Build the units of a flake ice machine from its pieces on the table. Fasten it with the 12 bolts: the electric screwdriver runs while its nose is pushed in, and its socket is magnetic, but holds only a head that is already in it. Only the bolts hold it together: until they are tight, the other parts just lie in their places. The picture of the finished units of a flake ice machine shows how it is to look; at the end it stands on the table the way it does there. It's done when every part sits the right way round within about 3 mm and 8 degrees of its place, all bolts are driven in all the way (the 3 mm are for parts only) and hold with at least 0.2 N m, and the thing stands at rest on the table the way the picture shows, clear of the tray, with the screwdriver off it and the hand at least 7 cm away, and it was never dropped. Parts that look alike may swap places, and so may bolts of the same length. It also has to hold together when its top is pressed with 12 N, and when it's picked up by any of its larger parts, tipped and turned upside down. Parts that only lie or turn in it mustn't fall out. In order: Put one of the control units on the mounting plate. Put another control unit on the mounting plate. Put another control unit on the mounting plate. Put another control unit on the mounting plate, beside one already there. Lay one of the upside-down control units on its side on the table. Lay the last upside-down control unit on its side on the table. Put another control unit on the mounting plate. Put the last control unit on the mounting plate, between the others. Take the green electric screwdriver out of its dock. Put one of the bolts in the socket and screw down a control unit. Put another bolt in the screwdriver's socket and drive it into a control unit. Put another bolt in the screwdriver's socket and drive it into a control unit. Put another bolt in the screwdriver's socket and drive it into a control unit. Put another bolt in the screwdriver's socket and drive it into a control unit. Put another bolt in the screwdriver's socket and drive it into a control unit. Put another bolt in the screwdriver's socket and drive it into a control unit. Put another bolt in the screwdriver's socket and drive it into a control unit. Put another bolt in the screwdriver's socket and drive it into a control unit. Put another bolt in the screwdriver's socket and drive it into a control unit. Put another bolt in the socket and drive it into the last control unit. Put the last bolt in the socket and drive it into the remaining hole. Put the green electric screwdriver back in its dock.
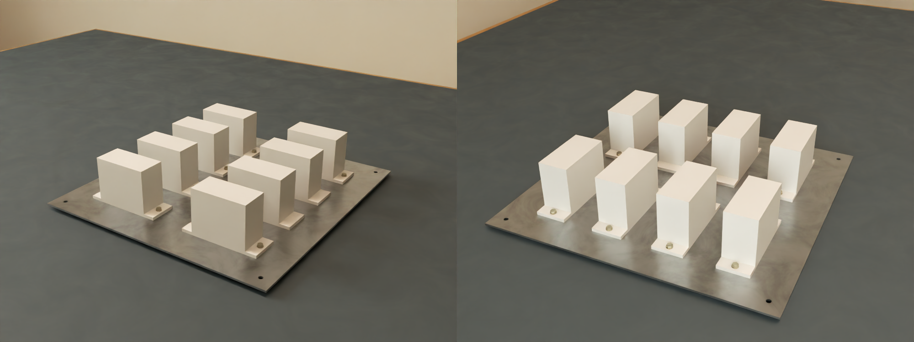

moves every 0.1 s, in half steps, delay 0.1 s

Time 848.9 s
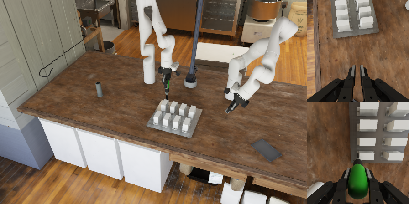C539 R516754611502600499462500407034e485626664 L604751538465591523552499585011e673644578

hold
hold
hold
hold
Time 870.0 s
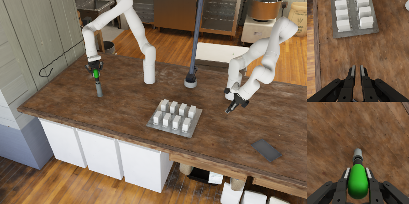C539 R390753649501600498410500457034e451631672 L604751538465591523552499586011e673644578

hold
hold
hold
hold
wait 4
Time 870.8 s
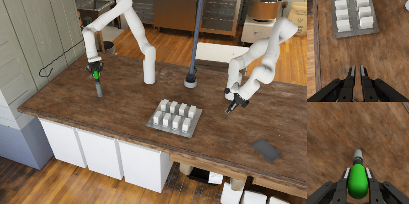C539 R390755649501600497410500457034e451631672 L604751538465591523552499585011e673644578

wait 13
R497492501
R497488501
R500484500
R503484499
R504484497
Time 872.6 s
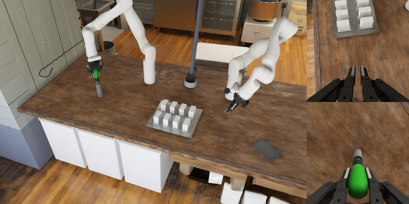C539 R390753650501600498410500457034e452630672 L604751538465591523552499585011e673644578

R501488498
R501492498
hold
hold
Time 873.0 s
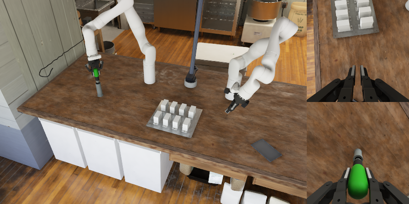C539 R390751649501600498410500457034e453630673 L604751538465591523552499585011e673644578

hold
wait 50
R500500500
R498504499
R498506499
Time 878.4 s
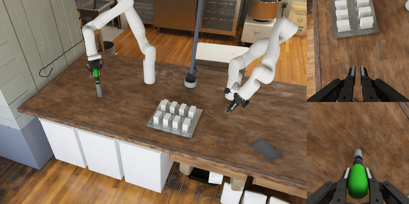C539 R390751649501600498410500457034e452630673 L604751538465591523552499586011e673644578

R500506500
R500504500
R500506500
R500504500
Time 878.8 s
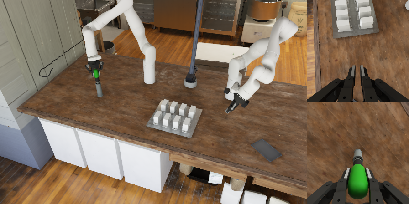C539 R390753649501600498410500457034e451630672 L604751538465591523552499586011e673644578

R500502500
R500500500
R500502500
hold
